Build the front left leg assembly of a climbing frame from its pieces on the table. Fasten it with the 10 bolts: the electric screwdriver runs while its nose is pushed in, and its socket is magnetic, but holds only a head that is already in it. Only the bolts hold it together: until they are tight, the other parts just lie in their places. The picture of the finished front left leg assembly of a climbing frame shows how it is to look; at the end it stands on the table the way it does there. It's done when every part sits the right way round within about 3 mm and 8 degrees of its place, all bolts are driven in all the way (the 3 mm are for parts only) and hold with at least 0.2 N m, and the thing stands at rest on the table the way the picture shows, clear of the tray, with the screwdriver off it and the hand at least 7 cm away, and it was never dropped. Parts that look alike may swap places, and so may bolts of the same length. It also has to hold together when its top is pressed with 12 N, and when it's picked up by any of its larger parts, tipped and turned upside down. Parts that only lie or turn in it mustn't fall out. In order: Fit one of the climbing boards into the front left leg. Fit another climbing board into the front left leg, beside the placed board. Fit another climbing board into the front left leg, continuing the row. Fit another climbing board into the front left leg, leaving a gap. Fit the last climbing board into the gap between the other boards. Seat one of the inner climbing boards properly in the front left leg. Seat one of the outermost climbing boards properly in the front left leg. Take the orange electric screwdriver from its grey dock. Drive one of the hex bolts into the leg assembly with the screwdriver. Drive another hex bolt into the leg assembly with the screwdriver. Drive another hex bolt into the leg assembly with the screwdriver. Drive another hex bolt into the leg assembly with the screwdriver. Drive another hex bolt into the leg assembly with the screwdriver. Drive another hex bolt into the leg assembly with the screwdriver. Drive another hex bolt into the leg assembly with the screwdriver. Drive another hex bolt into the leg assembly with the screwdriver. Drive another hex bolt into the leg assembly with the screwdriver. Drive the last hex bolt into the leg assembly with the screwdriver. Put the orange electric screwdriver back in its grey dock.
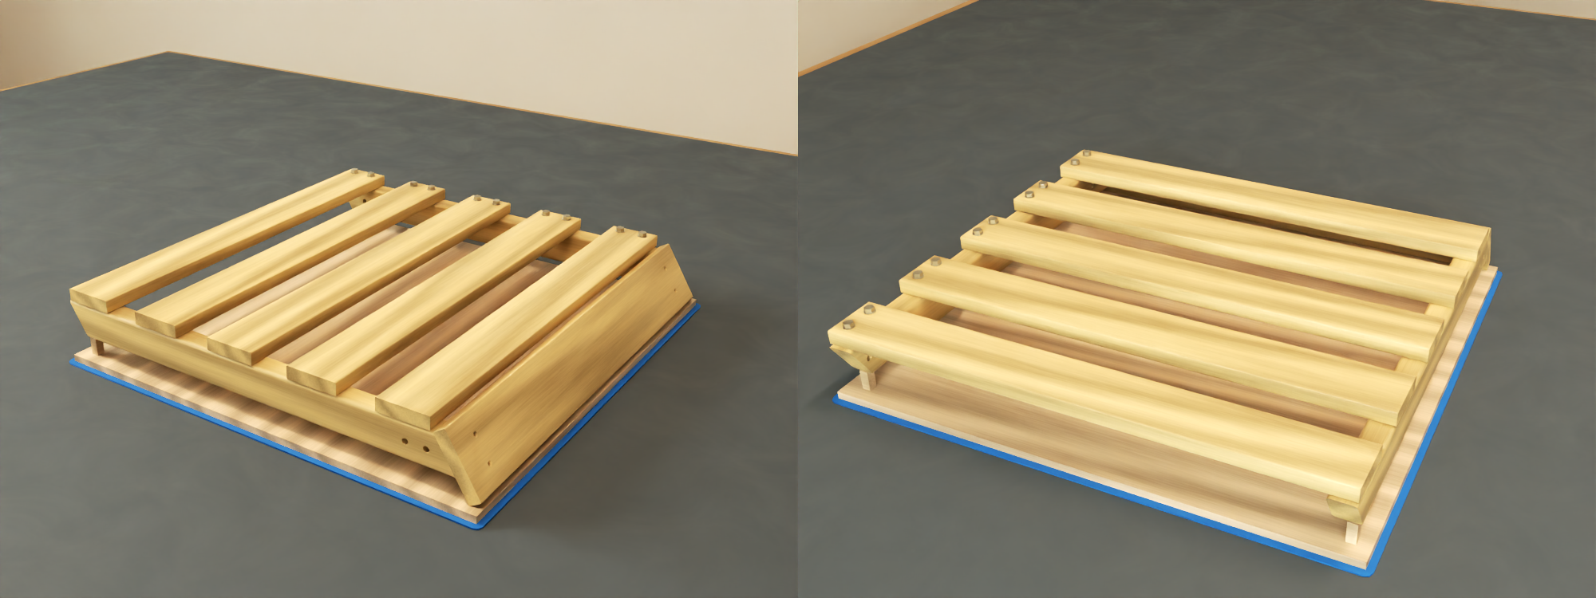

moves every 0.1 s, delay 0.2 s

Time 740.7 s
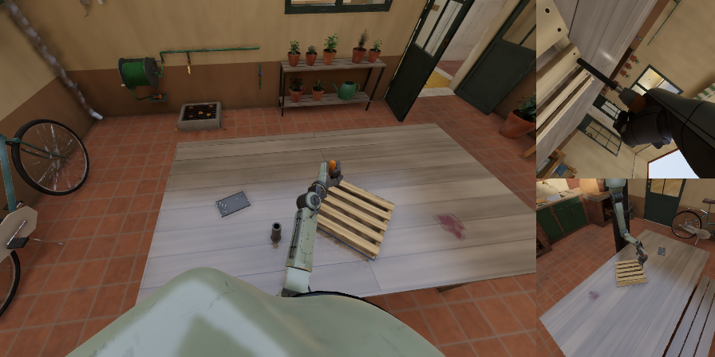C550 R585663398596504526473503596000t544576623i527549577m506548577r487545571e519664269 E550550

hold
hold
Rm501507496
hold
hold
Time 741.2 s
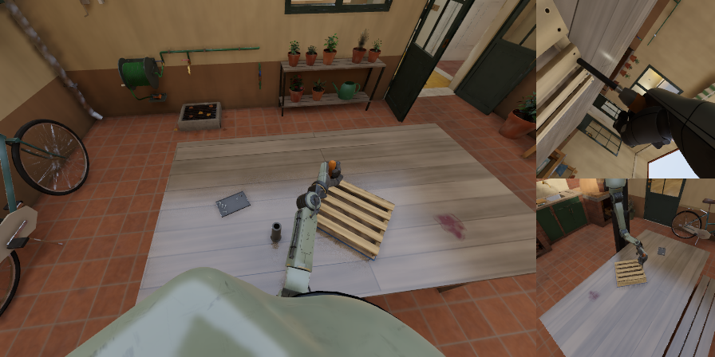C550 R585663398596504526473504596000t544576623i527549577m507548577r487545571e519664269 E550550

hold
hold
Ri502507493
Rr499501497
hold
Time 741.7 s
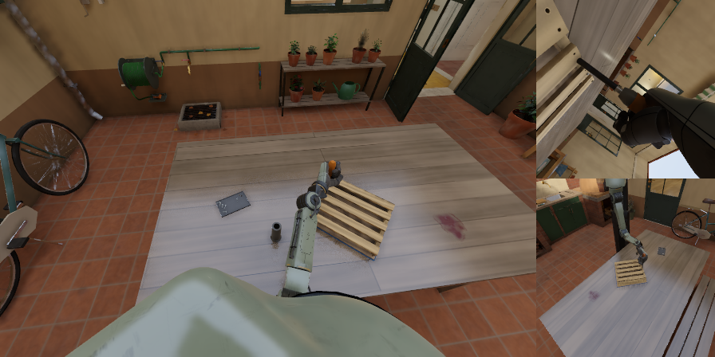C550 R585663398596504526473504596000t544576623i527549577m507548577r487545571e519664269 E550550

R500502500i501507493
R500501500m499507496r500501498
R499500500
R498498500
R498495500
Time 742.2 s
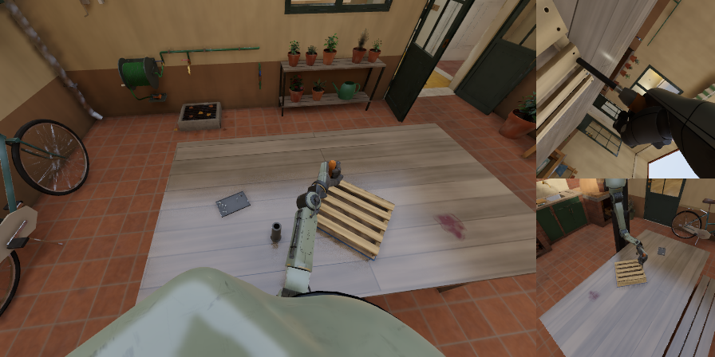C550 R585663398596504526473504596000t544576623i527549577m507548577r486545570e519664269 E550550

R498493500i500507493
R499490500
R499488500
R500493499
R500497500
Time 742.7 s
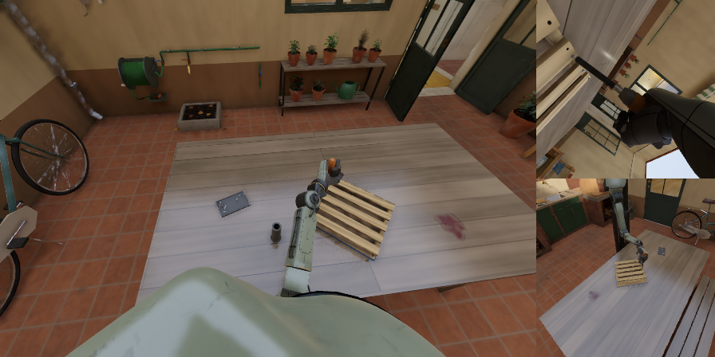C550 R585659398596502526474504596000t544576623i527549577m507548577r486545571e519664269 E550550

hold
Rm500507497r501501498
hold
hold
hold
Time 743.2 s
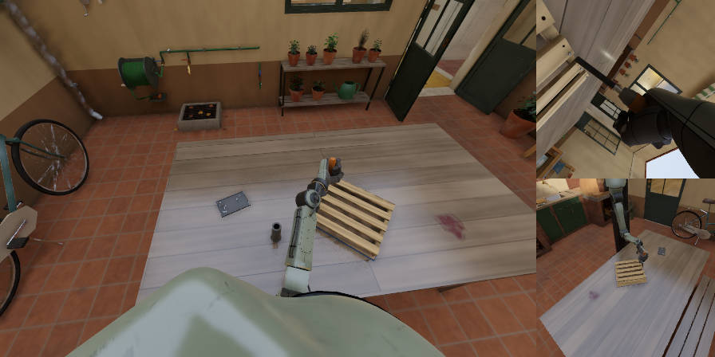C550 R585658398597502526474504596000t544576623i527549578m507548577r487545571e519664269 E550550

Ri501507493
hold
hold
Rr499501498
Rm501506496
hold
hold
Rm500506496
hold
Rr500502499
hold
Rm499506496
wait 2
Rr500501498
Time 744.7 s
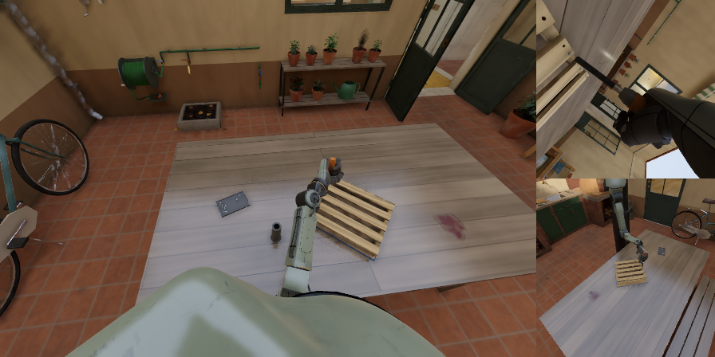C550 R585658398597502526474504596000t544576623i527549578m507548577r487545571e519664269 E550550

hold
hold
hold
hold
hold
Rr500501497
hold
hold
hold
hold
Rm500507497
Rr500502498
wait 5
Rm501506496
hold
hold
Rm500506496
hold
hold
hold
Rm499506496
hold
hold
hold
hold
R498497499
R495495499
R487495499500502501500
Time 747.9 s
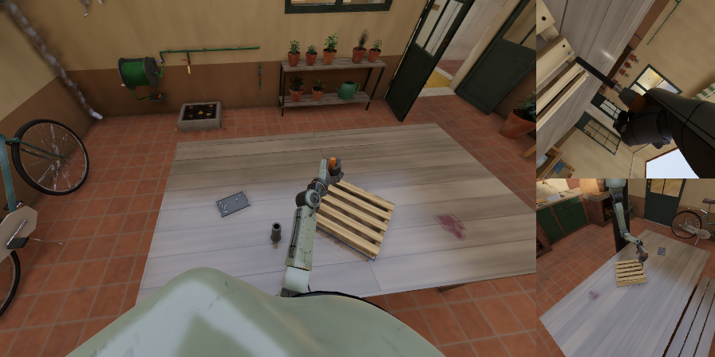C550 R585658398597502526474504596000t544576623i527549577m507548577r487545571e519664269 E550550

R476496498500503501500r500501498
R465498498500503501500
R457501497500504501500
R452502496500505501500
R450504496500506501500
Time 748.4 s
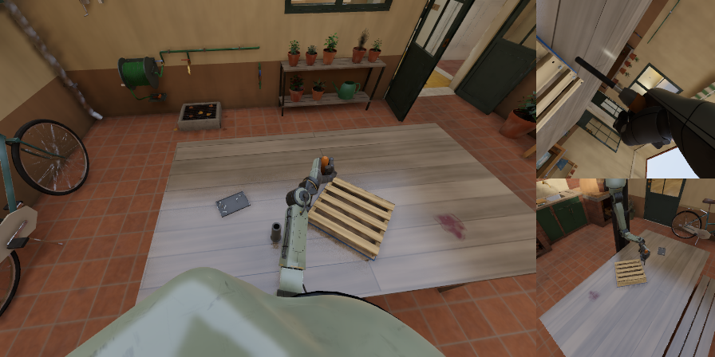C550 R574657397597502523477504597000t544576623i527549577m507548577r487545571e515664268 E550550

R450505498499506501500
R450505499499506501500m500506497
R450504498500505501500
R450504497500505501500
R451504497500506502500
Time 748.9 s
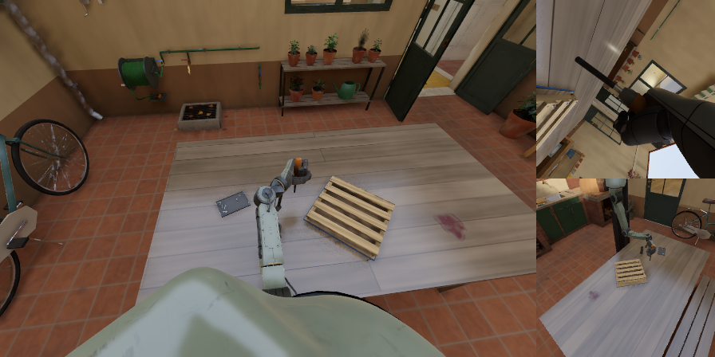C550 R545659394599503513487504599000t544576623i527549578m507548577r487545571e505663272 E550550

R451504498500506502500
R451505499500506501500
R451506499500505501500
R452506499499505502500
R452505499499506502500
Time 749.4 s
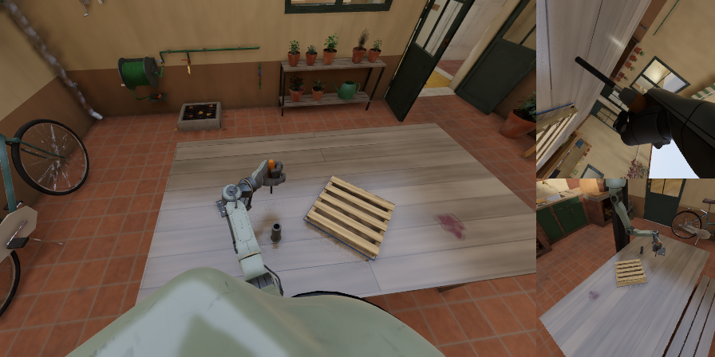C550 R518662392600503503497503600000t544576623i527549578m507548577r487545571e494658280 E550550

R452504498500506502500
R453504498500505502500m501506496
R455506499500505502500
R461507499500504502500
R471508499500503502500m500506496
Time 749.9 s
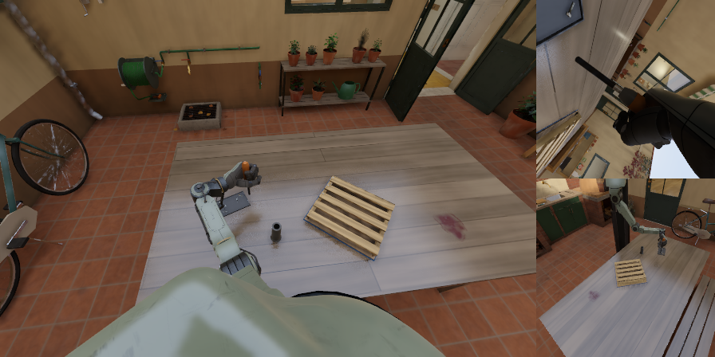C550 R492665391600504494506503600000t544576623i527549577m507548577r487545571e477646292 E550550

R483510498
R493509498
R499507499
R500503500
R500502499m499506496
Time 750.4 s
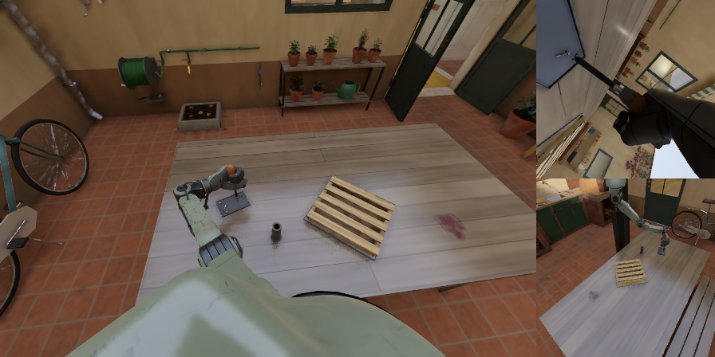C550 R481670390599505491509503600000t544576623i527549577m508548577r487545571e469639297 E550550

hold
R501500500
R501500500
hold
Rr499501498
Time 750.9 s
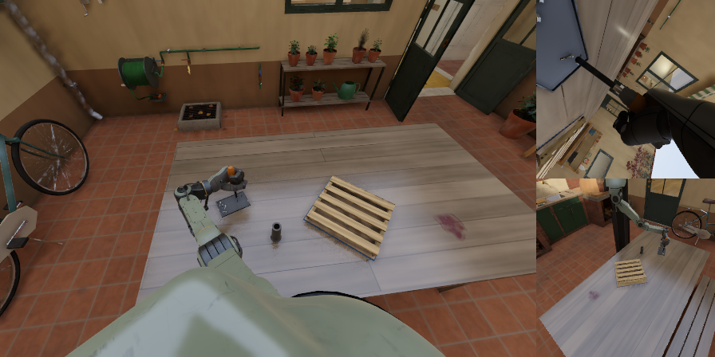C550 R481671390599505491509503600000t544576623i527549577m507548577r487545571e470639297 E550550

hold
hold
hold
hold
Rm500506497
Rr500502498
hold
hold
Rr501501498
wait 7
Ri500507493r499501498
hold
Rm500505496
hold
hold
Ri501507493
hold
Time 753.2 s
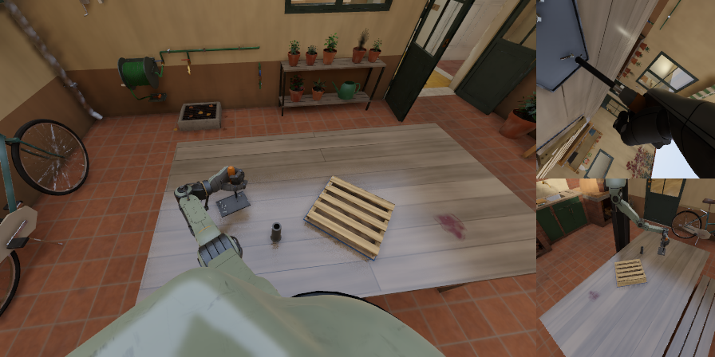C550 R481671390599505491509503600000t544576623i527549577m507548577r487545571e470639297 E550550

hold
hold
Rr501501498
Rm501506496
hold
hold
hold
hold
Ri501507493m499506497r499501498
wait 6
Rm500505496
hold
hold
hold
hold
R500501500r501502498
R501502500
R501503500
R501503499
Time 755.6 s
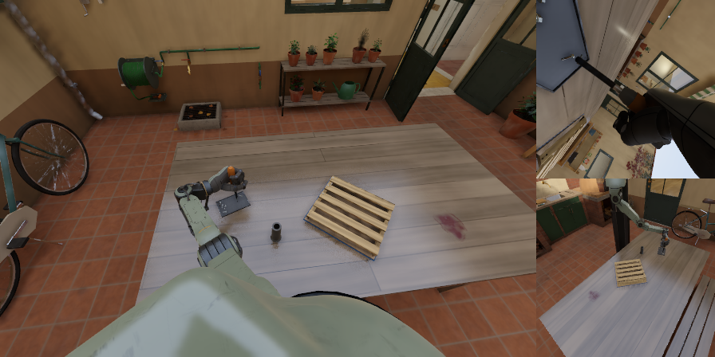C550 R481672390599505491509503600000t544576623i527549577m507548577r487545571e469639297 E550550

R501502499m500506497
R501502500
Rr499501499
R501501501500497501500
R502501502500495501500
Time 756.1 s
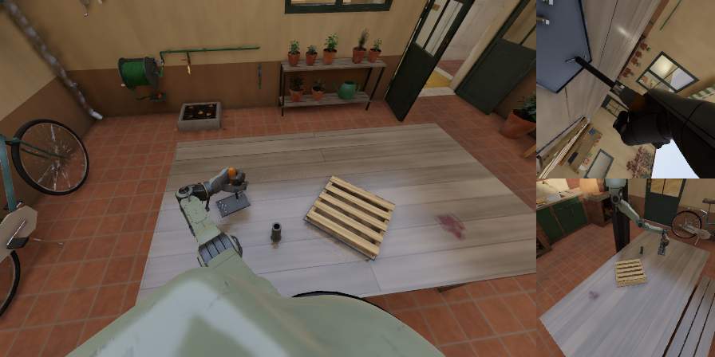C550 R481673390599505491509503600000t544576623i527549577m507548577r487545571e469639297 E550550

R503500502500493500500r500501498
R504500502500492500500
R504500503500490500500
R504500504500488500500
R505500504501486500500
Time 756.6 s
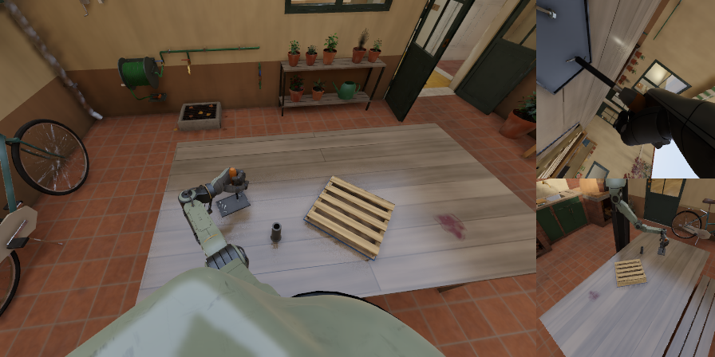C550 R482674392600506502498503600000t544576623i527549577m507548577r487545571e474645292 E550550

R505500504501484499500
R504500504500483499500m500505496
R504500505500482499500
R504500506500481500500
R503500506500481500500
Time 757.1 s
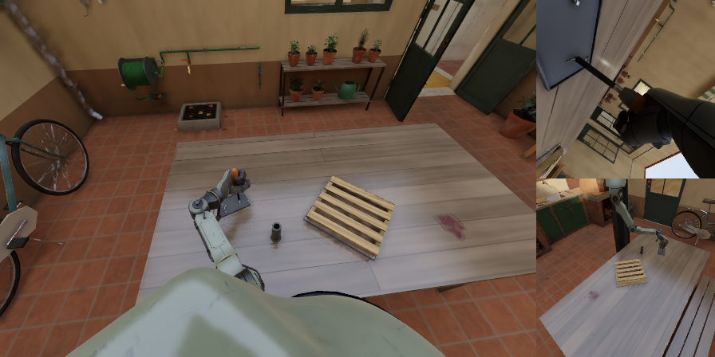C550 R484674396594506533466503594000t544576623i527549577m507548577r487545571e488658276 E550550

R502500505501481499500
R502500505501481499500
R502501506500481500500
R501501506500481500500
R500501505500482500500m500505497
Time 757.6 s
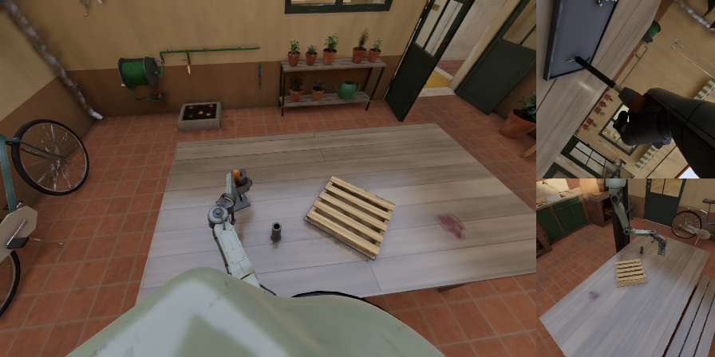C550 R484674401577506564436503577000t544576623i527549577m507548577r487545571e499665264 E550550

R500501504500482500500
R499501504500484500500
R500502502500488499500
R500502502500491499500
R500503501500493500500
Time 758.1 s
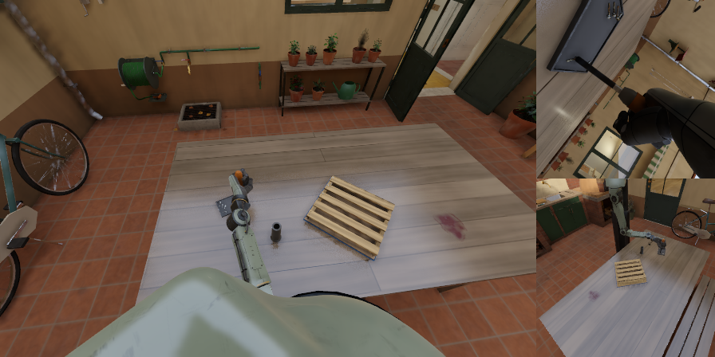C550 R482674404557506582418503557000t544576623i527549577m507548577r487545571e505666258 E550550

R499503501499493500500
R499502501500493499500
R500502502500494499500
R500503501500495499500
R500503501500495499500
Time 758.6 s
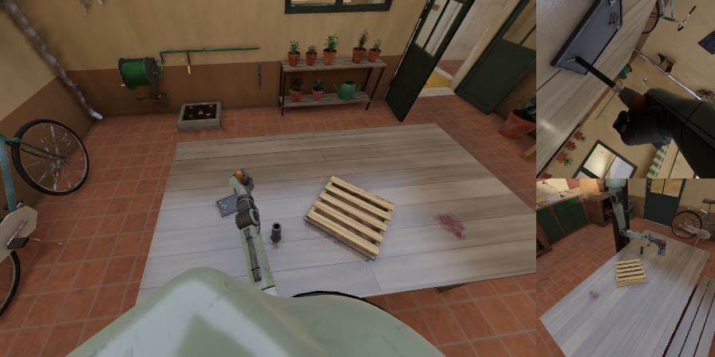C550 R481674404545506589411503545000t544576623i527549577m507548577r487545571e507667256 E550550

R500503501500495499500
R500503501500495499500
R499503501500495499500m499505497
R499503501500496499500
R500502500
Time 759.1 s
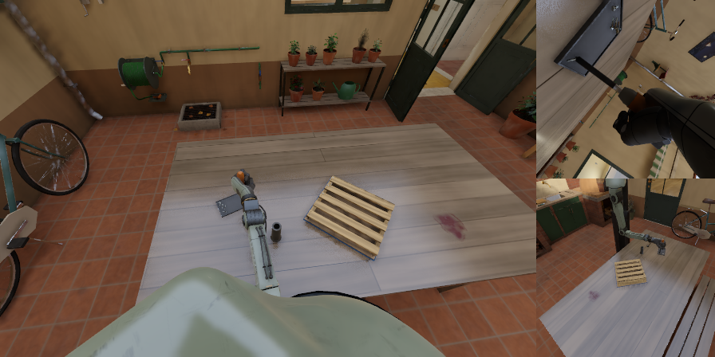C550 R481674405536506593407503536000t544576623i527549577m507548577r487545571e508667256 E550550

R502502498500501499500
R503503497500503499500m500505497
R503503497500504499500
R502503498500504499500
R502503498500504499500
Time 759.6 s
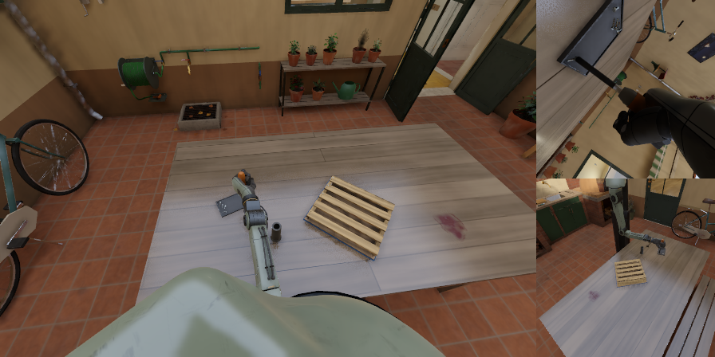C550 R482674404539506592408503539000t544576623i527549577m507548577r487545571e508667255 E550550

R502503498500504499500
R502503498500503499500
R503503499500503499500
R503502499
R502502499499502500500m501505497
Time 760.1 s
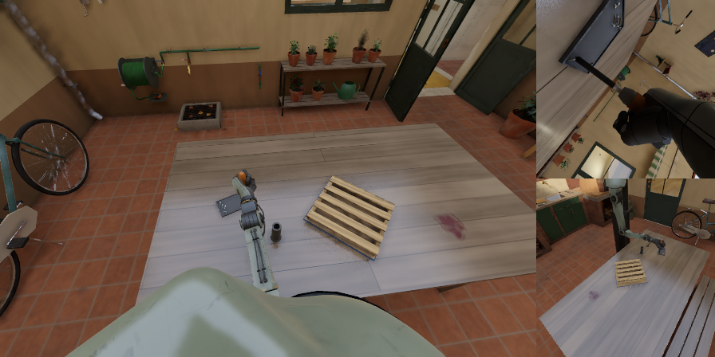C550 R484674403544506590410503544000t544576623i527549577m507548577r487545571e508667255 E550550

hold
R501500500500501499500
R500499500
R499497500
R499495500r500502498
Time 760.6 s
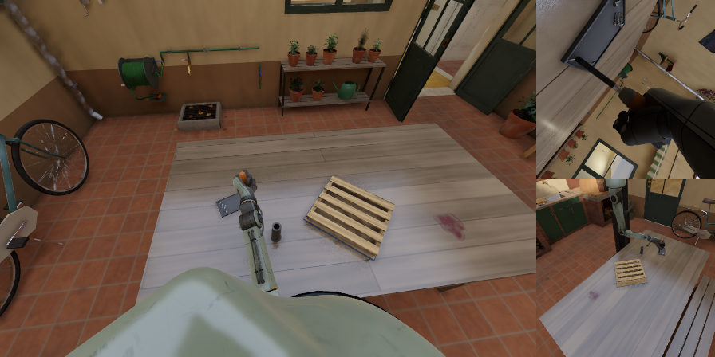C550 R485674403547506588412504547000t544576623i527549577m507548577r487545571e508667254 E550550

hold
Rm499505497
hold
R500499500
R500499500499500500500
Rm500505496
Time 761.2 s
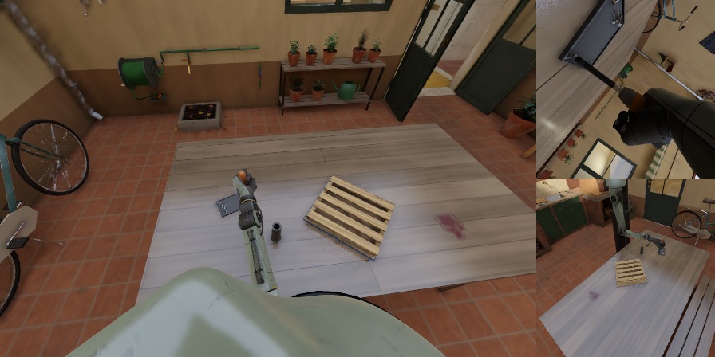C550 R485673403547505588412504547000t544576623i527549577m507548577r487545571e508667254 E550550

hold
hold
Ri500507493
hold
hold
hold
Rr500501498
Ri501507493m500505497
hold
hold
hold
hold
hold
hold
Rr499501498
hold
hold
hold
Ri501507493r500501498
hold
hold
hold
Rr501501498
hold
hold
hold
hold
hold
hold
hold
Rr499501498
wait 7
Rr500501498
R497499502498499499500
R493499505495497496500
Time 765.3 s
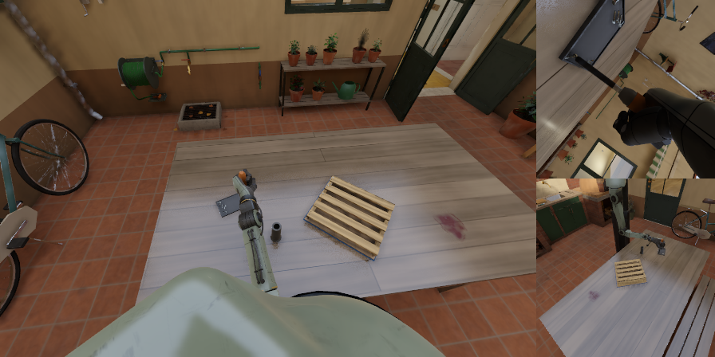C550 R485672403547506588412505547000t544576623i527549577m507548577r486545571e508667254 E550550

R486500509492495493500
R480502513490493490500
R474504517487491486500r501502498
R468507520483488483500m501505496
R466511519481487481500
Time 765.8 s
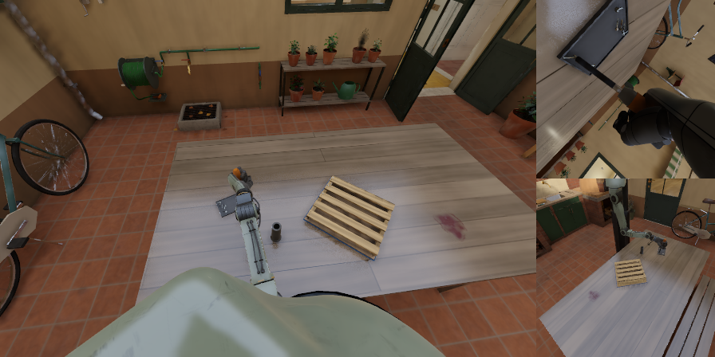C550 R475674409539511591410527535000t544576623i527549577m507548577r487545571e505665264 E550550

R467514516481486480500
R469517513481487481500
R469519510481487481500m500505497r499501498
R471522507482488481500
R473525505482488482500m499505497
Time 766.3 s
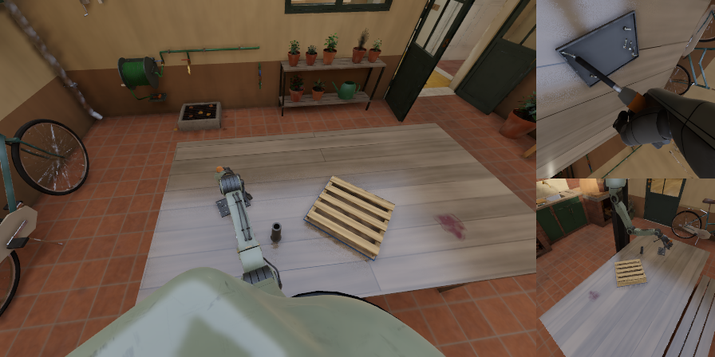C550 R457685417524530592425566498000t544576623i527550577m508548577r487545571e494655286 E550550

R479523502484490485500
R484519501488492489500
R491514500492495493500
R495508499495498497500
R498504500
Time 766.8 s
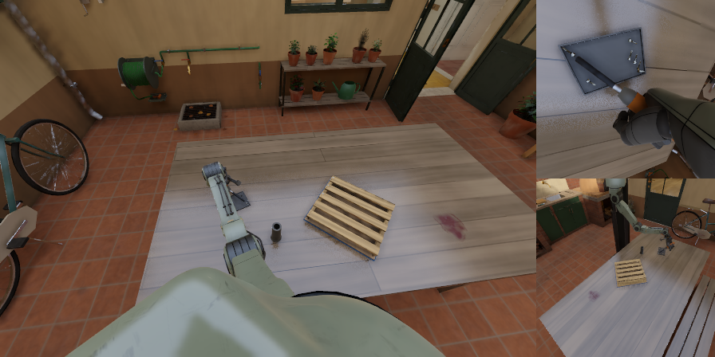C550 R447697418519545587446579472000t544576623i527550577m507548577r487545571e485644299 E550550

R500502500
R500501500
hold
hold
hold
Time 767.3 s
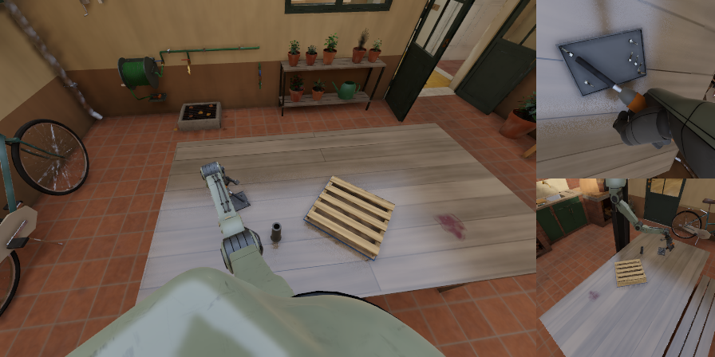C550 R446699418519547586447579469000t544576623i527550577m507548577r487545571e483642301 E550550

hold
hold
hold
hold
hold
Rr500502498
hold
hold
hold
hold
hold
hold
hold
hold
hold
hold
hold
Rr500501498
hold
hold
hold
hold
hold
hold
hold
hold
hold
hold
Rm500504497
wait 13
Rm500505497
hold
R501499499
R503500498
R505501497
R505502497
R504502498
R503502499
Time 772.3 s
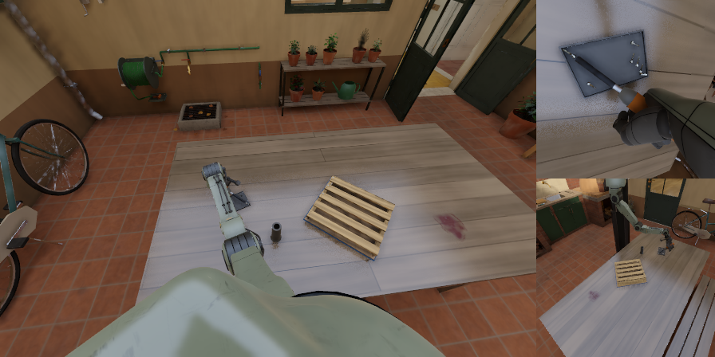C550 R447700417519547586447579469000t544576623i527550577m507548577r487545571e484643300 E550550

R502502499
hold
R501500498i500507493
R502500498501501499500
R504498499504502498500
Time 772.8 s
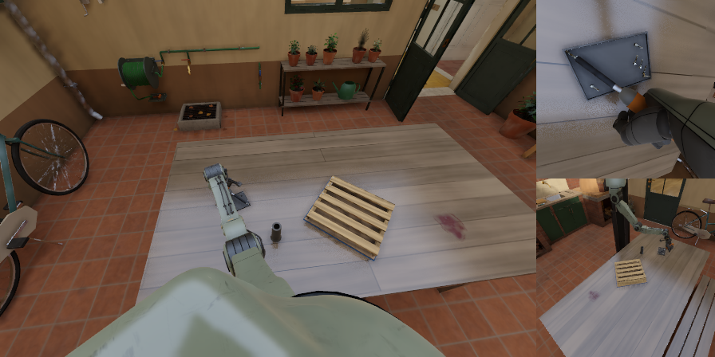C550 R448701417520547586447579469000t544576623i527550577m507548577r487545571e485644300 E550550

R505496499508504496500
R506493499512506495500
R506493498513507494500
R505493498514508493500
R505493498515508493500
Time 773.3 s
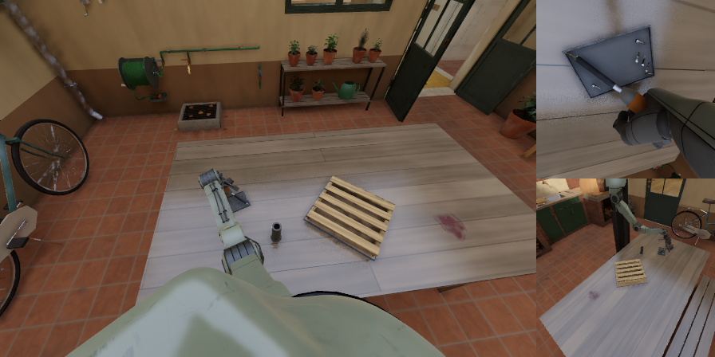C550 R450698417530533590451586485000t544576623i527550577m507548577r487545571e484646296 E550550

R505492497515507493500i501507493
R505492496515507493500m500505496
R504492496514507493500
R503493496513506494500
R503494497512505495500
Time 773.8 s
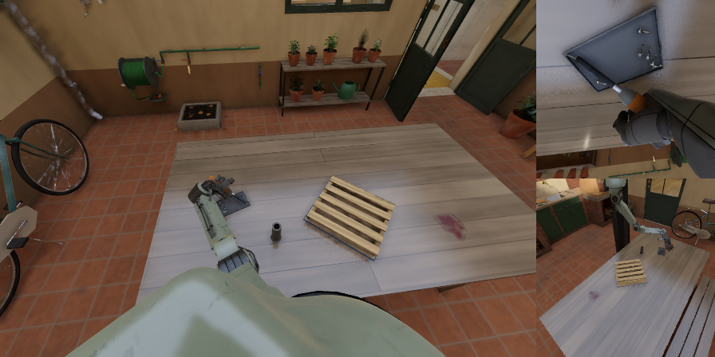C550 R454692416547501588463591519000t544576623i527550577m507548577r487545571e480649289 E550550

R503495497508504496500
R502496498
R502497499501500499500
R502497499
R502497499r500502499
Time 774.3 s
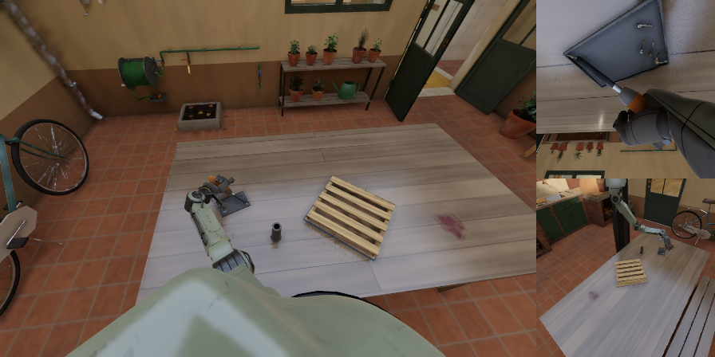C550 R455689415553487584469589533000t544576623i527550577m507548577r487545571e478649288 E550550

R501498499
R500498499i501507492
R499498500
R497496501
R494492502m500505497
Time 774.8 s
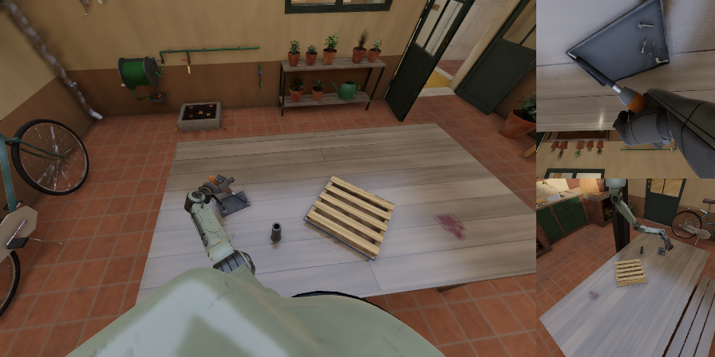C550 R455688415552487584470589533000t544576623i527550577m507548577r487545571e478649288 E550550

R493491503
R494492503
R496495502
Rr499501498
hold
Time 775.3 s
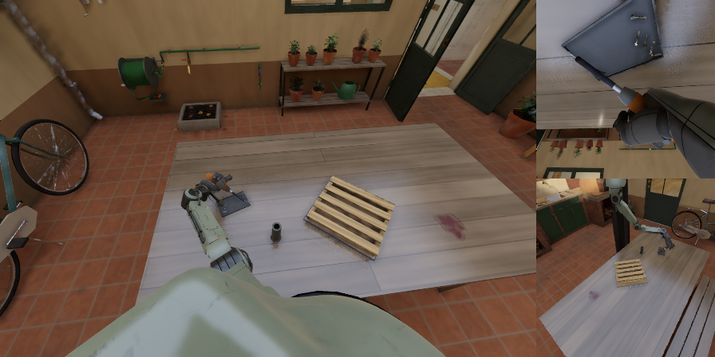C550 R452684416552486584470589533000t544576623i527549577m507548577r487545571e476648290 E550550

hold
hold
Rr500501498
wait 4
Ri502507493r501501498
hold
hold
Ri501507493
Rr500502498
hold
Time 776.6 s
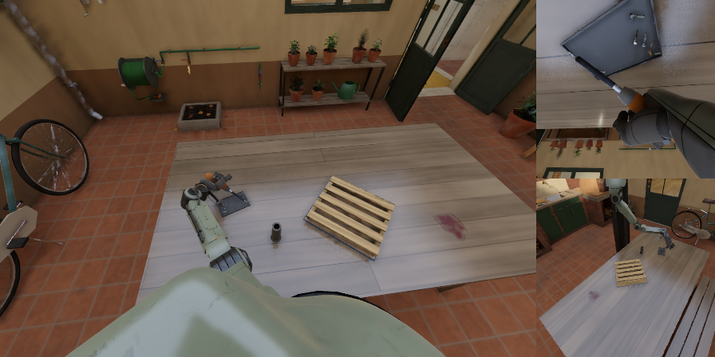C550 R452684416552486584470589533000t544576623i528549577m507548577r487545571e476647290 E550550

Ri500507493
Rr499502498
Rm499505496
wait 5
Rm500505497
hold
hold
hold
hold
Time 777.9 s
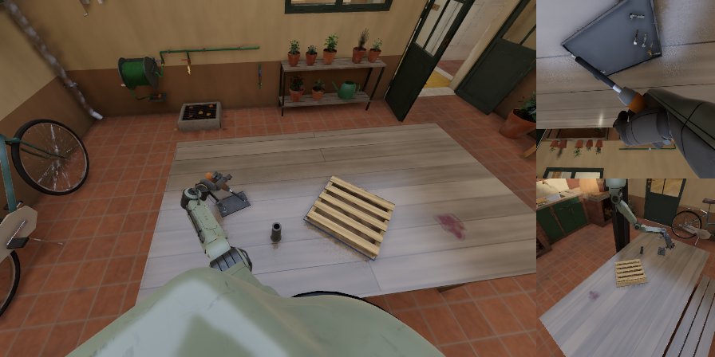C550 R452684416552486584470589533000t544576623i527549577m507548577r486545571e476647290 E550550

hold
hold
Rr500501498
Rm501505497
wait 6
Rm499505496
hold
hold
hold
Rm500505497
Ri501507493
hold
hold
hold
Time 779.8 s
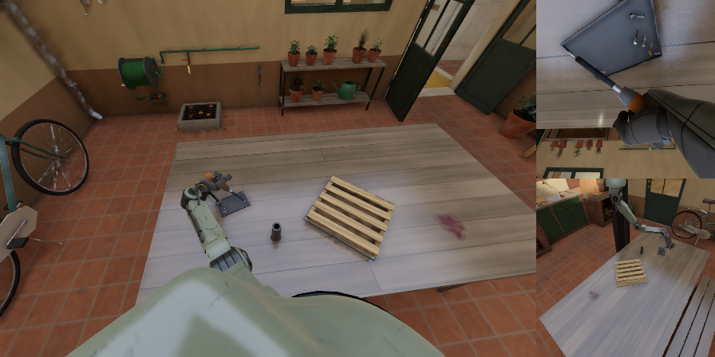C550 R452684416552486584470589533000t544576623i527550577m507548577r487545571e476647290 E550550

hold
hold
hold
hold
hold
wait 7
